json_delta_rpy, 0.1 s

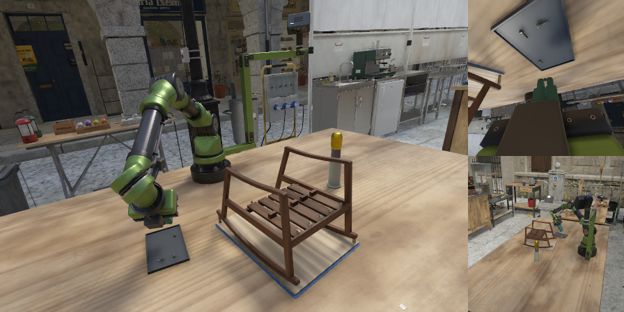R 320 -254 74, -58 25 -77, -40 -92 0, 6. Camera 871 -317 416, -84 41 -35, 47 88 -9

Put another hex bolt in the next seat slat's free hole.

{"arm": {"position": {"x": 2.2, "y": 16.7, "z": 12.7}, "rotation": {"roll": -1.4, "pitch": -3.7, "yaw": 0.1}, "grip": 0.00}}
